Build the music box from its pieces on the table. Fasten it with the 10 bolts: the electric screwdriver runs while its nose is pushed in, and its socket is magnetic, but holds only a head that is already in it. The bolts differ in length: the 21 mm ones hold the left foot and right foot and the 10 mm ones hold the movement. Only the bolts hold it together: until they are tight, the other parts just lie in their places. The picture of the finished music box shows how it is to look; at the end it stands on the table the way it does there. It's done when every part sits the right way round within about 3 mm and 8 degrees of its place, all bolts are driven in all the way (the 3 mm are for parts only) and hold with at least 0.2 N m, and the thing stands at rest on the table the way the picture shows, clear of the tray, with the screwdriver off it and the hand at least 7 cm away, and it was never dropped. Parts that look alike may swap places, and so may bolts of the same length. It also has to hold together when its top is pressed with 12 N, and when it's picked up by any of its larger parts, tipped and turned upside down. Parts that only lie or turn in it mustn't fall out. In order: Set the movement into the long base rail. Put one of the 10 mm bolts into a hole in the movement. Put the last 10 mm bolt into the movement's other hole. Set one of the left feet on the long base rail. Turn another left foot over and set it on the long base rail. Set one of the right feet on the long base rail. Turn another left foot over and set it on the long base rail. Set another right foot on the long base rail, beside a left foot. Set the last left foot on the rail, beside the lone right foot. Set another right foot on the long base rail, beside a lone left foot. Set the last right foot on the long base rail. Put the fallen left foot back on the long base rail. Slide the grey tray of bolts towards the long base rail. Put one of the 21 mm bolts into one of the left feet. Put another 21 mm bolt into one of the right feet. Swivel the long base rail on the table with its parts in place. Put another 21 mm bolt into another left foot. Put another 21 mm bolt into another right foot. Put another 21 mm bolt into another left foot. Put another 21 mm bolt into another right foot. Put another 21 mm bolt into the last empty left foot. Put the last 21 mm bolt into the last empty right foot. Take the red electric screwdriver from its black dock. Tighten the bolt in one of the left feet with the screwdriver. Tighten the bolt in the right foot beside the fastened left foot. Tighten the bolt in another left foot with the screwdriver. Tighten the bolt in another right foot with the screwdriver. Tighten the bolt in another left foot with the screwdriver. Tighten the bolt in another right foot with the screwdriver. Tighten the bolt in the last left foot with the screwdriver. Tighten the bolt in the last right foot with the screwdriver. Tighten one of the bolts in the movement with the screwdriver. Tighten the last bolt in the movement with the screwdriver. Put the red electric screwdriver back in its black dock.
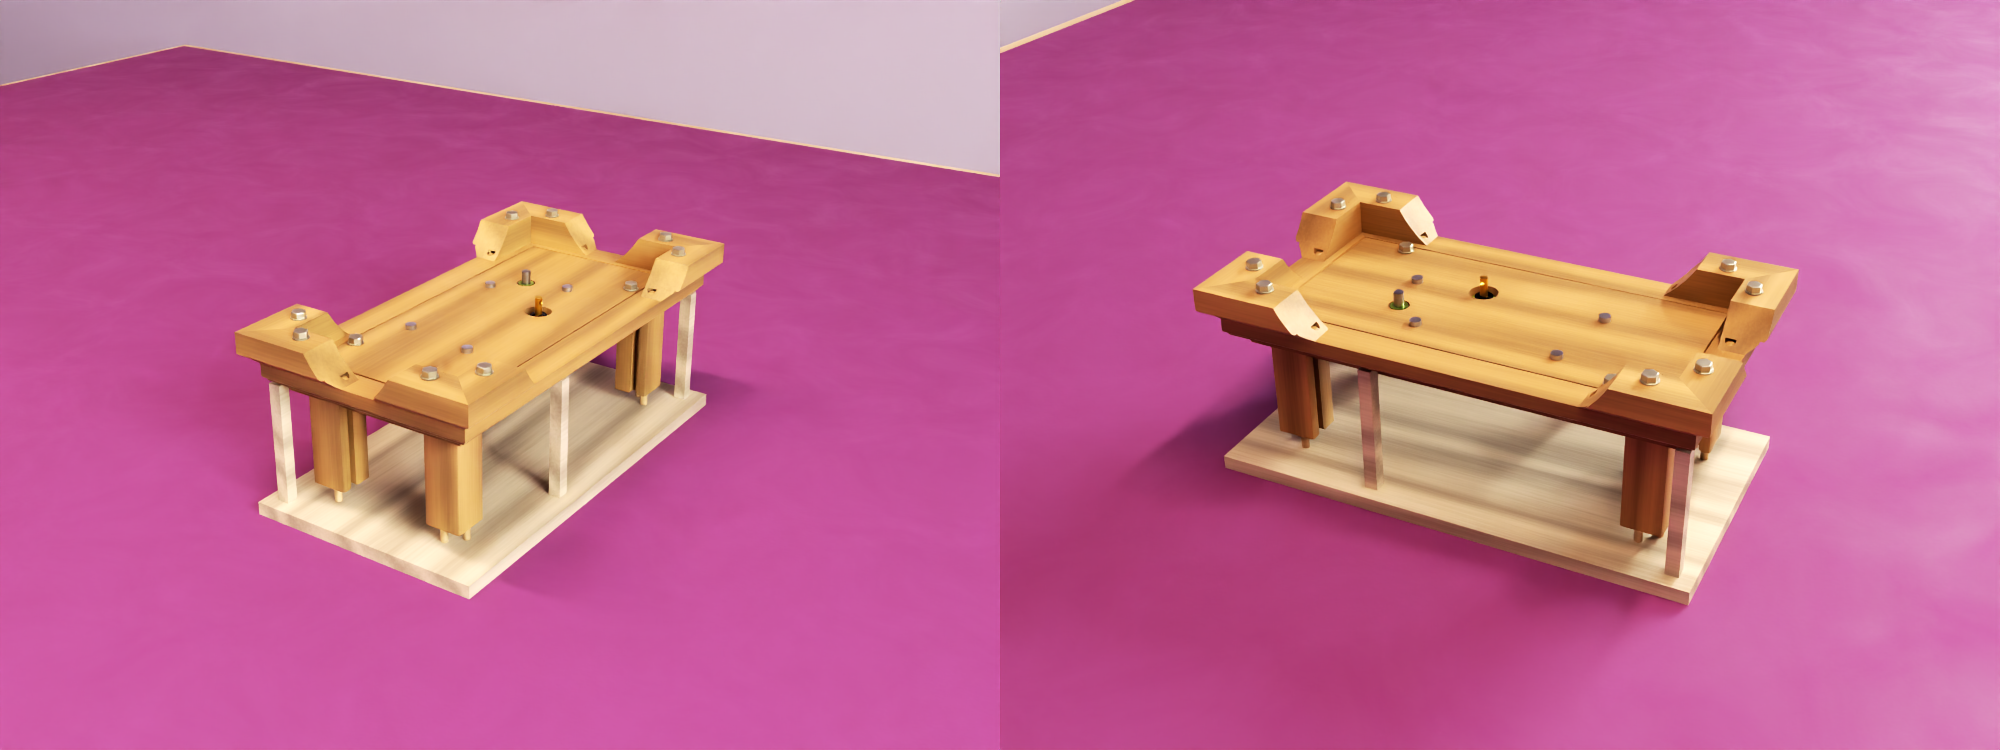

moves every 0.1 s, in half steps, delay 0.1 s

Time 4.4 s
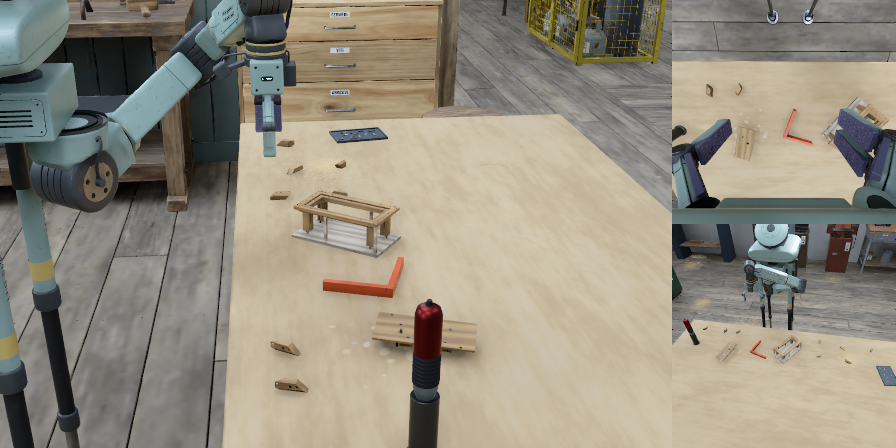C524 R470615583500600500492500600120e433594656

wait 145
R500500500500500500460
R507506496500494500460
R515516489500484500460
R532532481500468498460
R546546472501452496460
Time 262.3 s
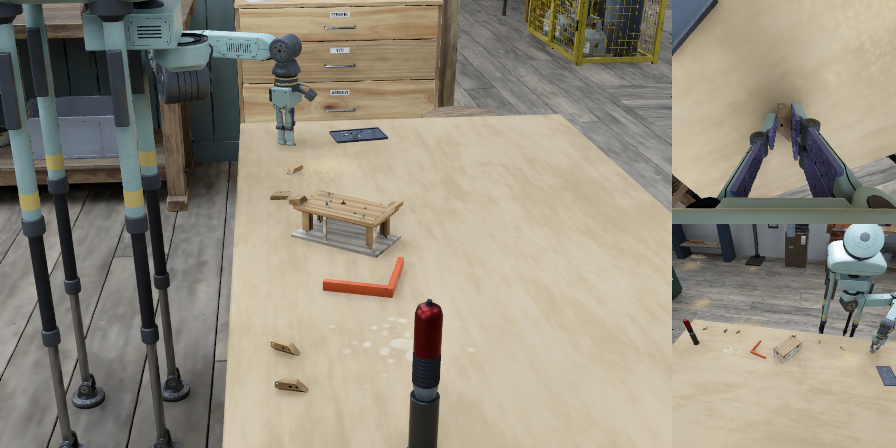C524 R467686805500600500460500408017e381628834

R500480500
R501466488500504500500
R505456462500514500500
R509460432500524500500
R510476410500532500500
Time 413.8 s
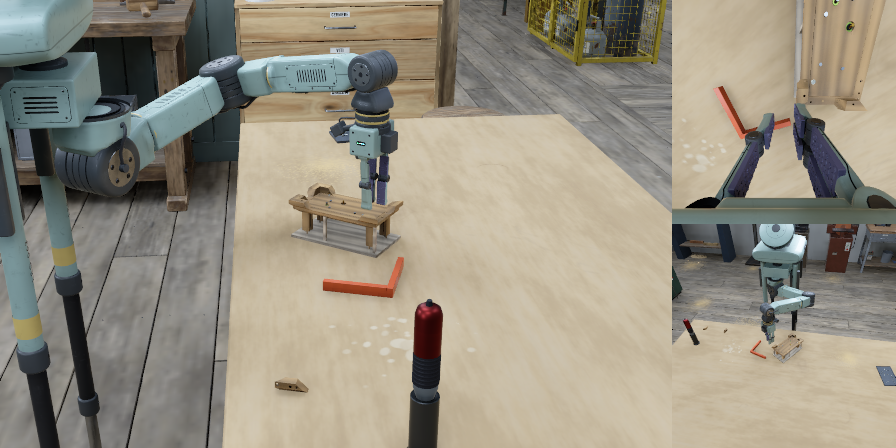C524 R515656622500600500552500585029e443613674

R485512436500496500500
R480514417500494500500
R479514402500492500500
R480512400500490500500
R478514398500492500500
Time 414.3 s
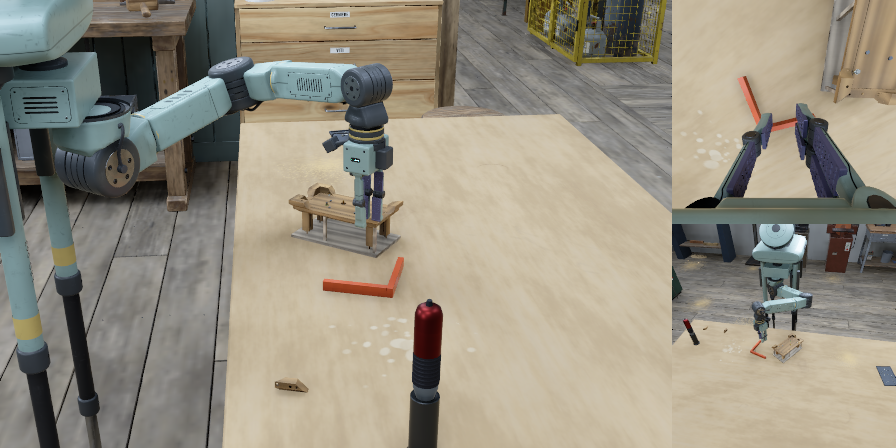C524 R510659603501600500547499588030e451612667

R478516400500492500500
R476518399498492500500
R476518397498492501500
R476518397498492501500
R475518397500492500500
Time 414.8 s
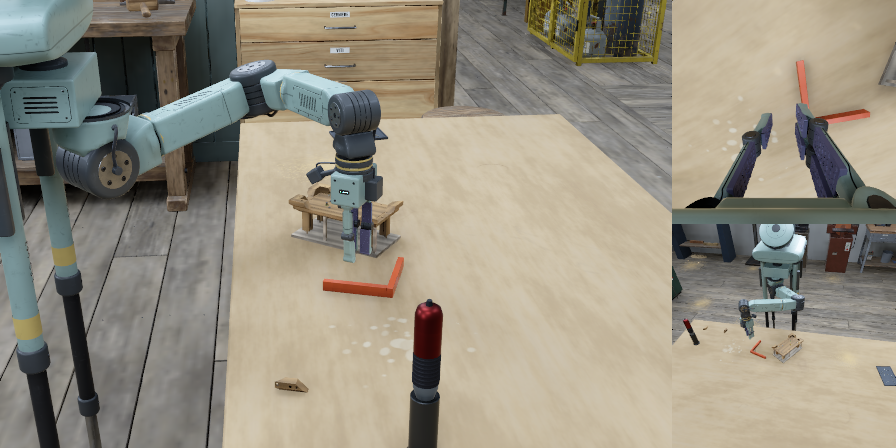C524 R504664576500600500540500591030e463612654

R474518399500492500500
R476516397498492500500
R480514398498492500500
R480514398498492500500
R480516398500492500500
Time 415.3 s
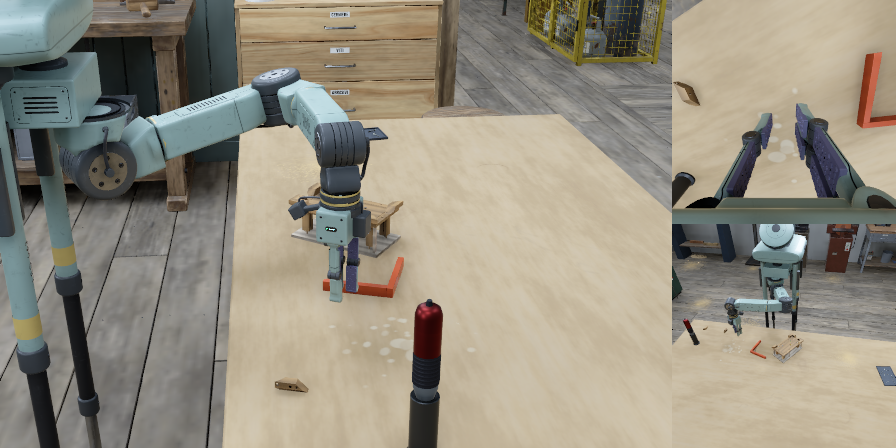C524 R498668549500600500534500594030e475611634

R479516402500492500500
R475516401498492500500
R475514403498492500500
R476514405498494500500
R483512419498494500500
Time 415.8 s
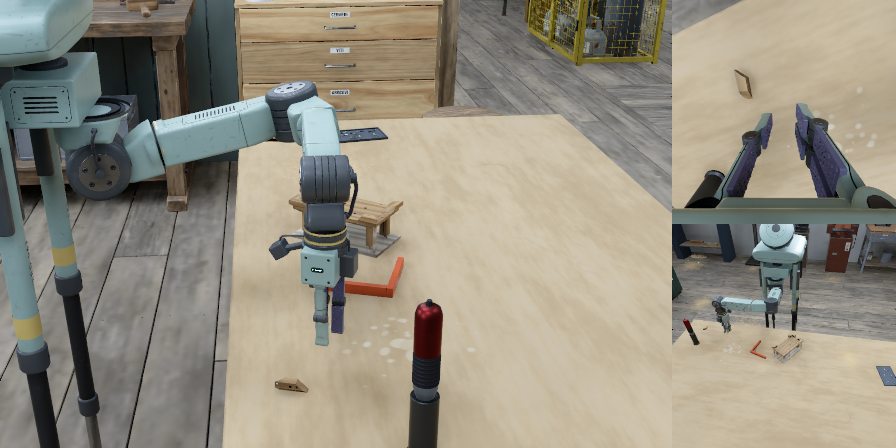C524 R492672523500600501527499596030e481612611

R488510441
R494506467500496500500
R497502487
hold
hold
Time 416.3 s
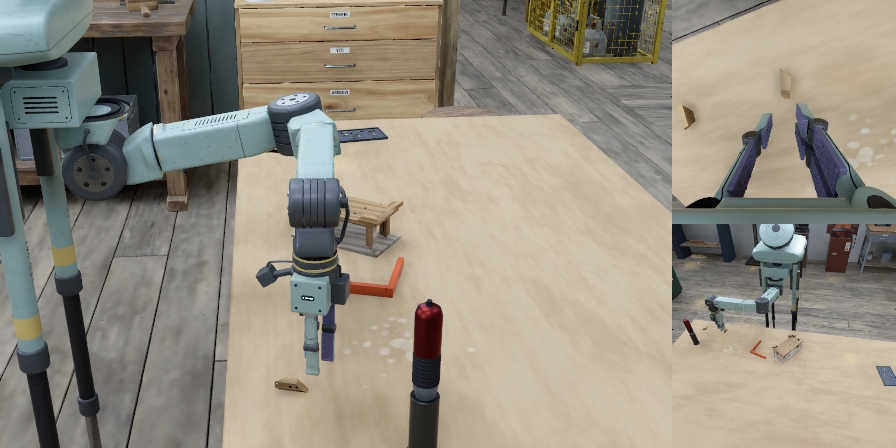C524 R489674512500600501523499597030e481613602

hold
R500500500
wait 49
R498500501
R494504507
R488508515
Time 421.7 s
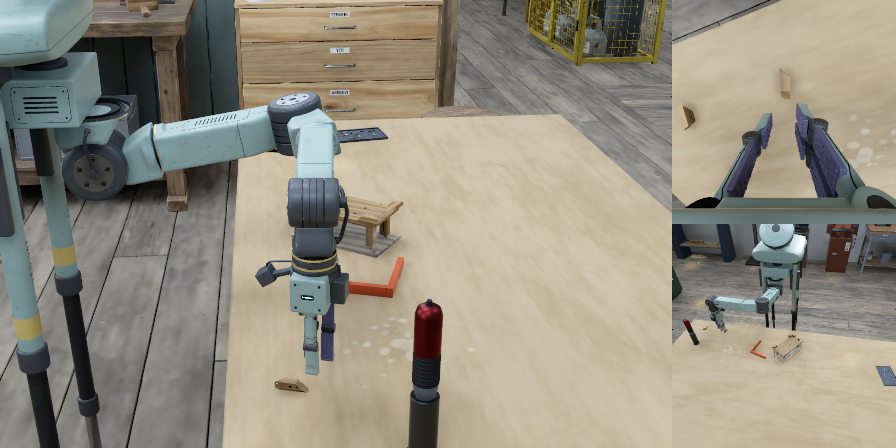C524 R489674513500600500523500597030e481613603

R480516524500498500500
R475520527500496500500
R472522528
R470520528500498500500
R476520523500498500500
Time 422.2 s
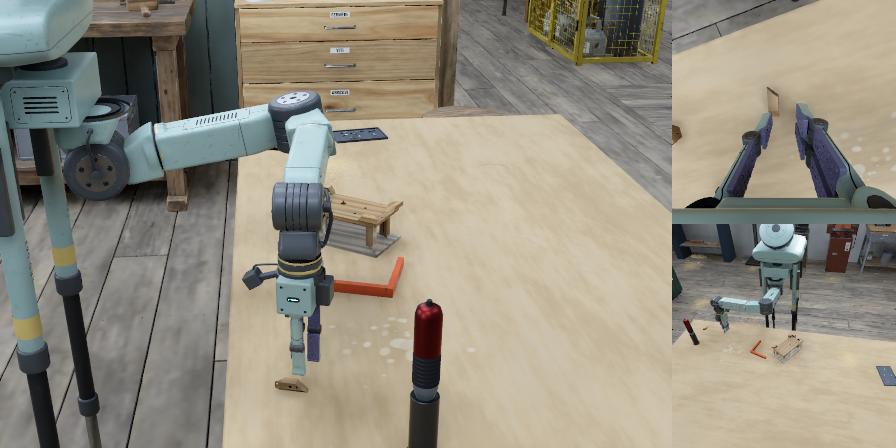C524 R482679520500600500521500598030e481614610

R483520516
R496518509
R501514502
R502508500
hold
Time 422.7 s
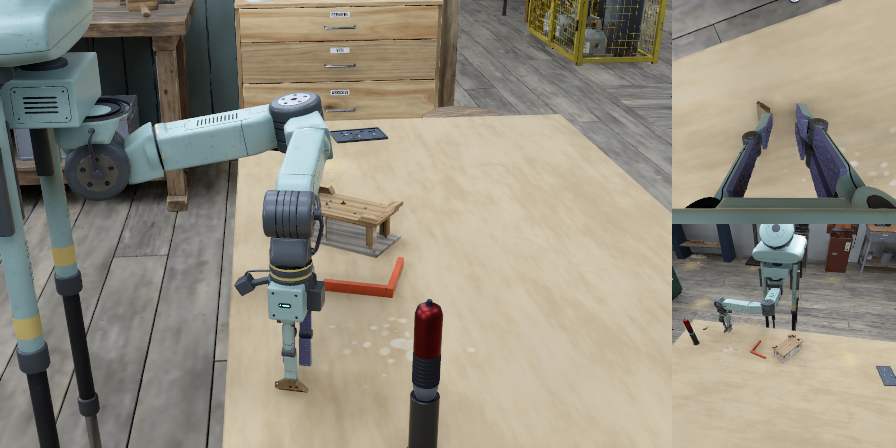C524 R481682522500600500521500598029e481615612

hold
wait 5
R500504498
R500500494
R500498492
R499498489
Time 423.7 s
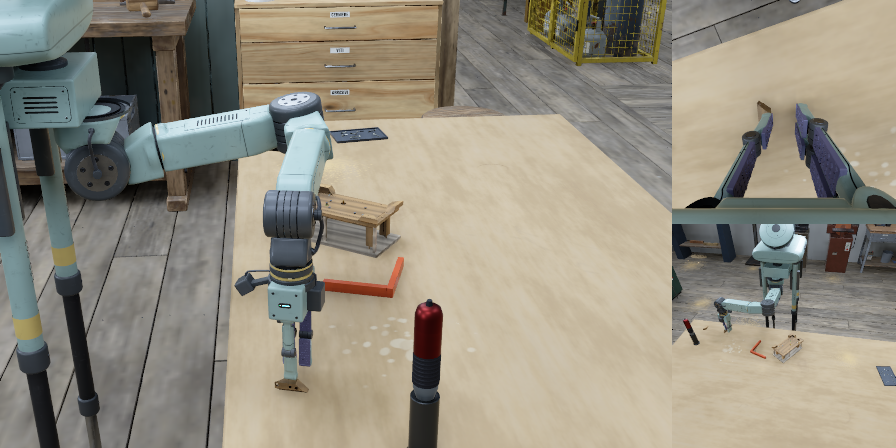C524 R481682521500600500521500598030e481615612

R499498489
R499500489
R499500489
R499502489
R499500489
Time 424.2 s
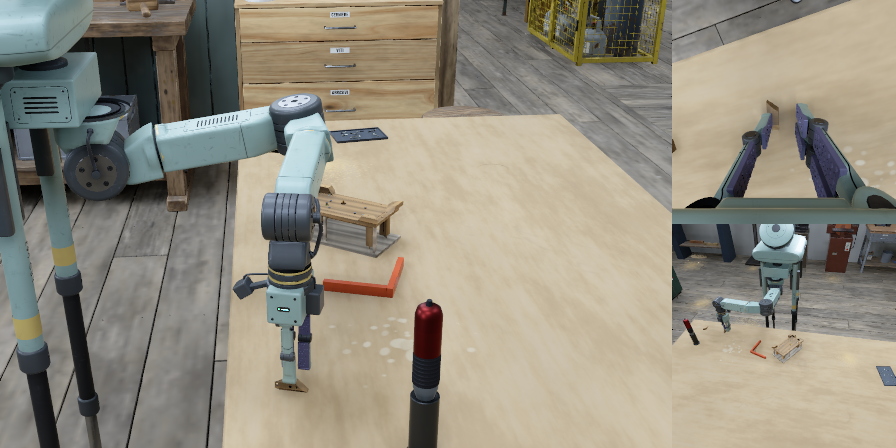C524 R480682518500600500521500598030e481615609

R499502489
R498502491
R498502491
R498502491
R498502491
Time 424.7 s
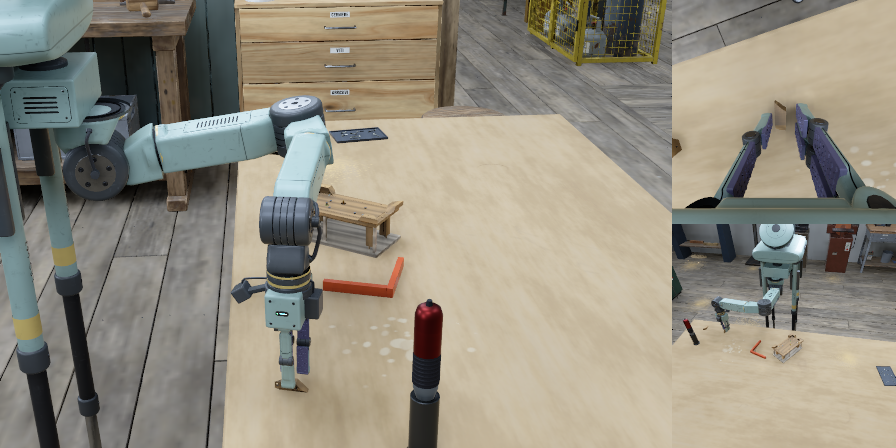C524 R480683516500600500521500598030e482616606

R498498493
R497490495
R499484496
R503484495
R506490491
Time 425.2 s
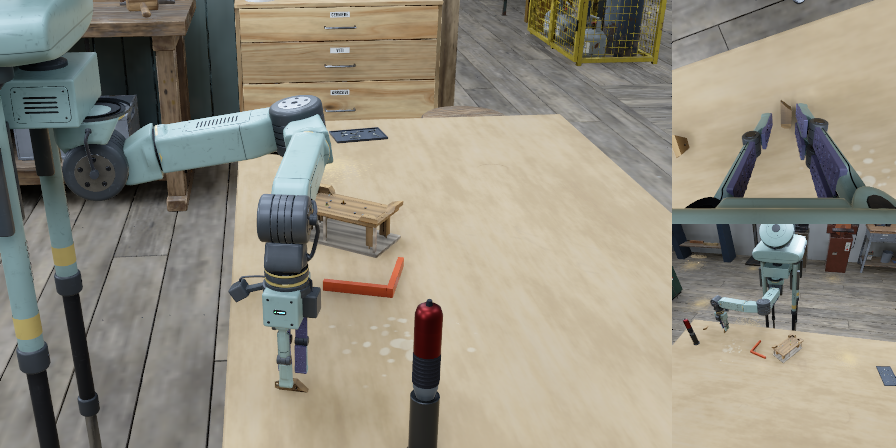C524 R479680514500600500521500598030e481615605

R508498484
R508504484
hold
hold
hold
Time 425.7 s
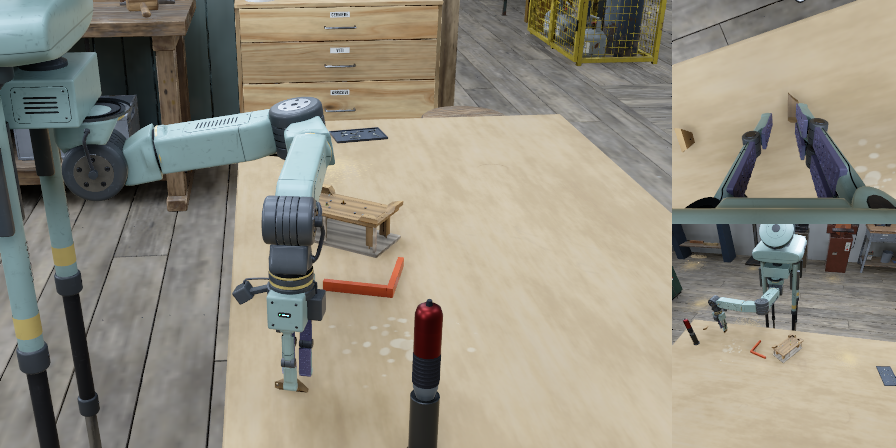C524 R481680512500600500521500598030e482615602

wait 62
R499500510500498500500
R499500520
R500500533
R500502539
R501506537500498500500
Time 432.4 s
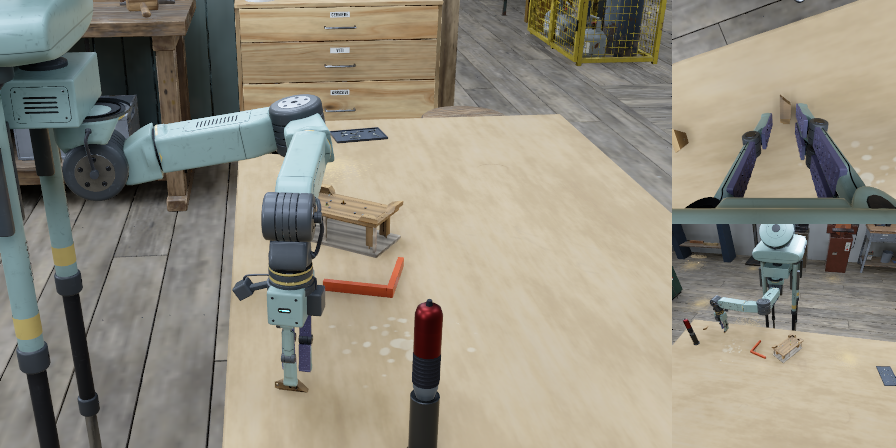C524 R481680517500600500520500598030e481615608

R501508529
R500512516
R499514506
hold
hold
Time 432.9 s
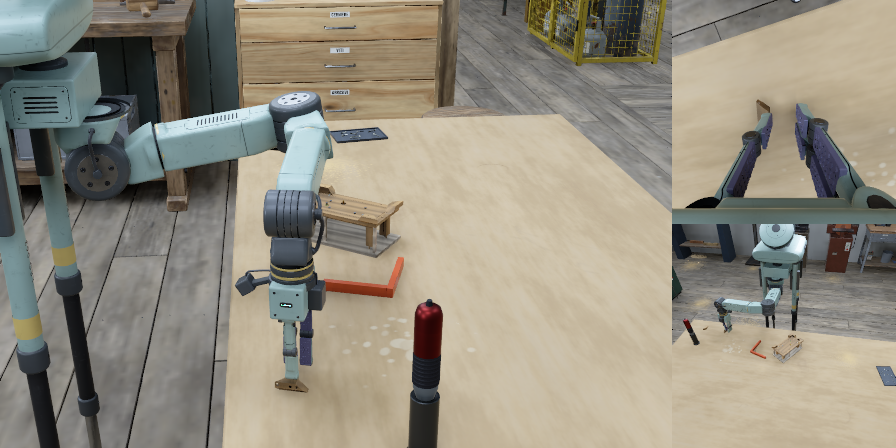C524 R481682522501600500519500598029e481615612

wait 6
R499504498
R497502495
R496500491
R497498489
R497498487
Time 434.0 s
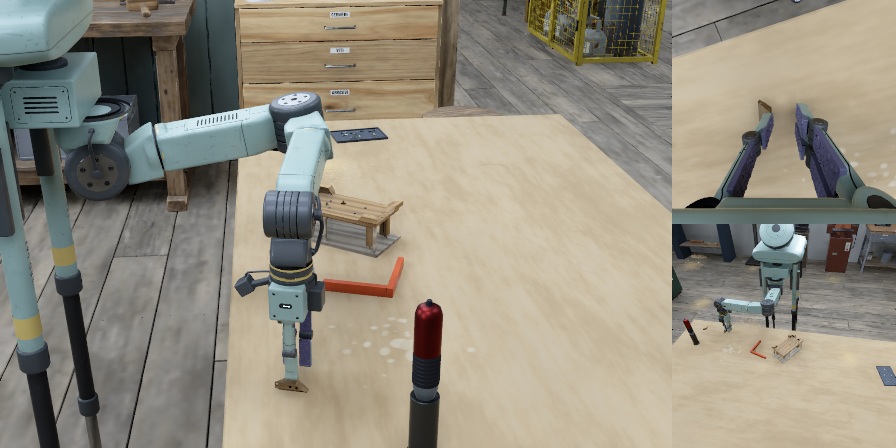C524 R480682521500600500519500598029e481615611

R499500489
R499502489
R498504491
R498506491
R498504491
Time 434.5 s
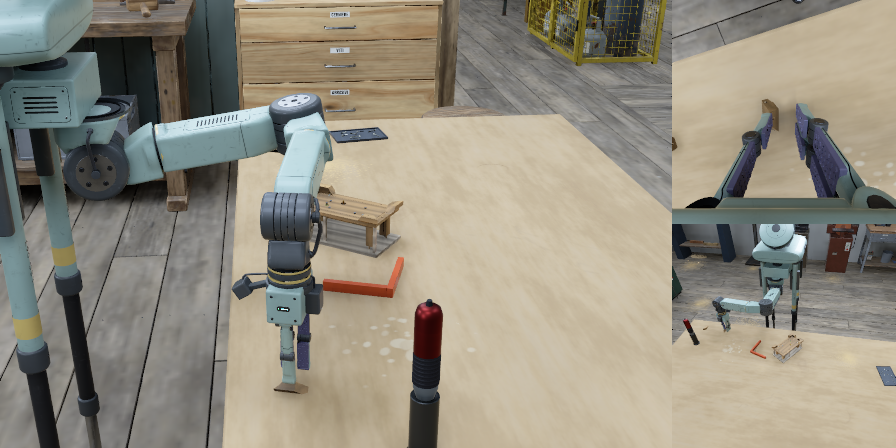C524 R480682518500600500519500598030e481615608

R498504491
R499504489
R499504489
R498504491
R498500493
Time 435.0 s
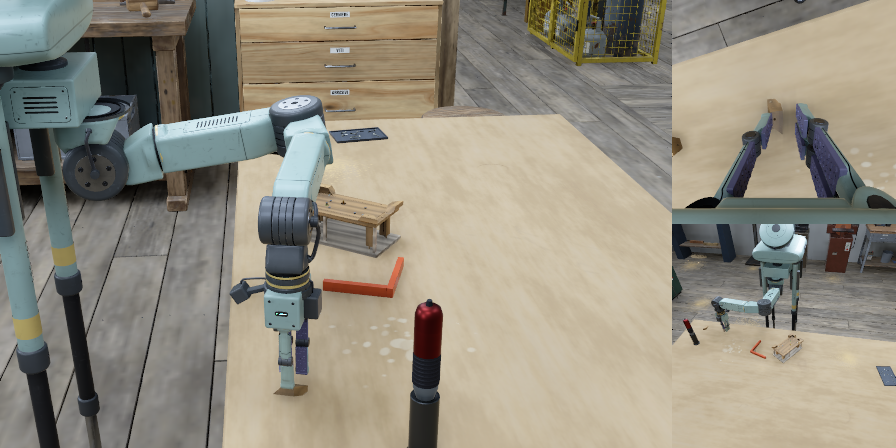C524 R479683515500600500519500598030e482616606

R499492496
R501486496
R503484497
R506488491
R510496486
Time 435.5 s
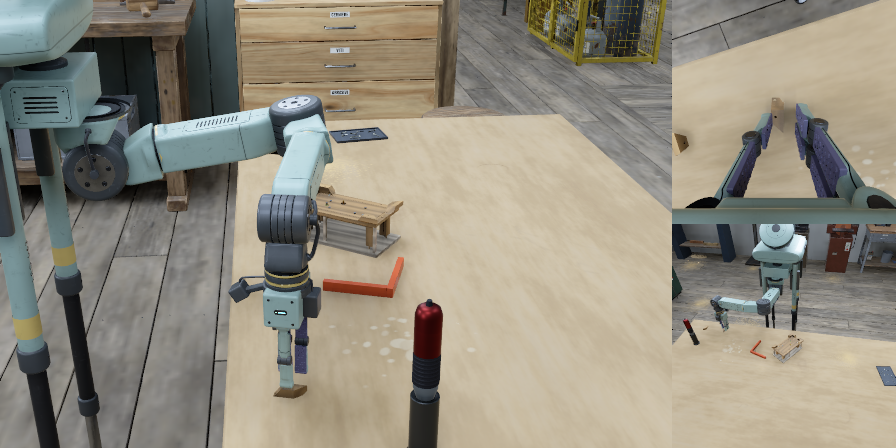C524 R480680514500600500519500598030e481614604

R508502485
R504502491
hold
hold
hold
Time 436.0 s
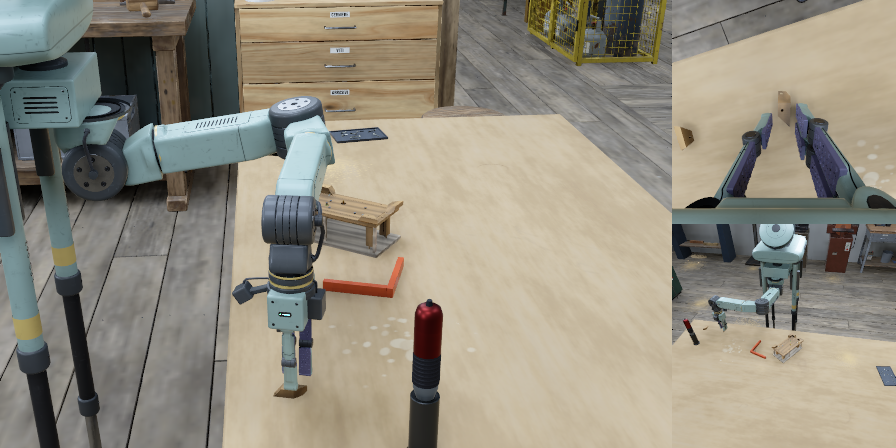C524 R481680512500600500519500598030e482615602

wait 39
R498502501500500500497
R491510502500502500500
R487520501
R489524501
R494522500
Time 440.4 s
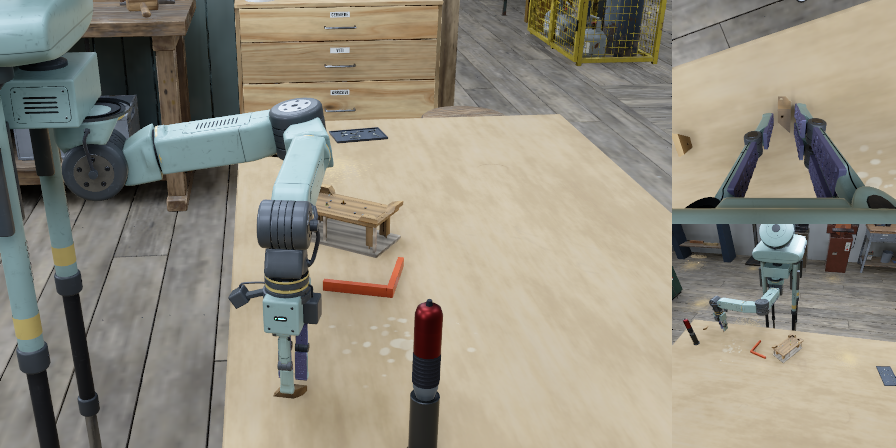C524 R479683512500600500520500598027e482616602

R498514501
hold
hold
R500500500500500500473
hold
hold
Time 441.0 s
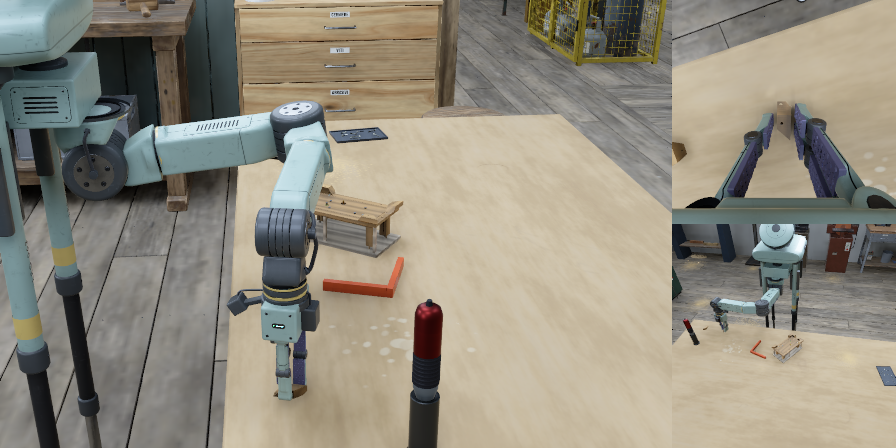C524 R479685512500600500520500598023e482617602

hold
hold
hold
hold
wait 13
R500490500
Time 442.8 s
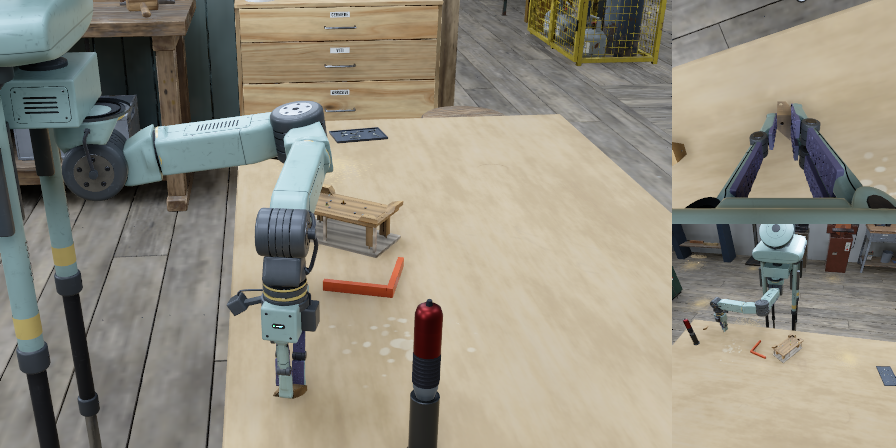C524 R479685512500600500520500598017e482617602

R501478502
R504464517500486500500
R509458537500464500500
R517464556500444500500
R524478568500432502500
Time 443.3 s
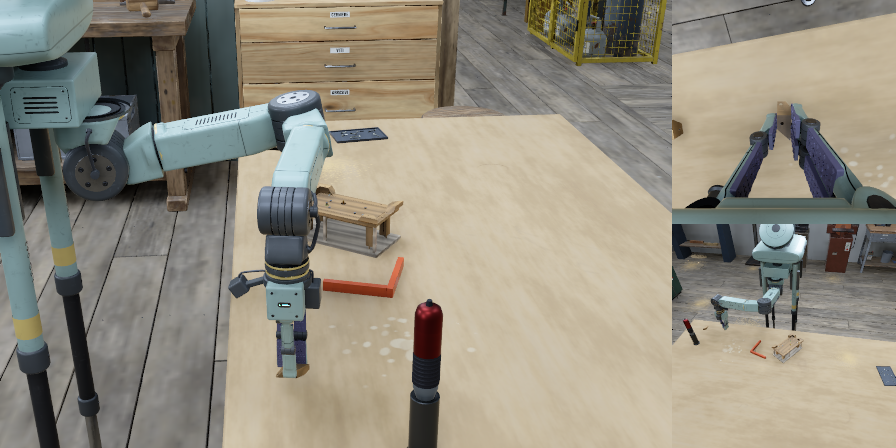C524 R481677519501600500497500600017e481612610

R527488573501426502500
R525492572502424500500
R523492572502422500500
R523492574500424500500
R523490574500424500500
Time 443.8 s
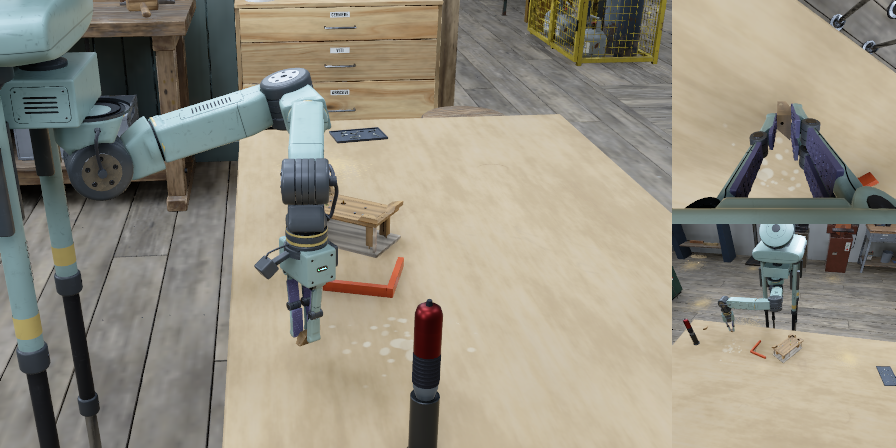C524 R487674538500600500434500575017e476607628

R523490572500424500500
R525490572502424500500
R525490574502424500500
R525490572500424500500
R525488572500424500500
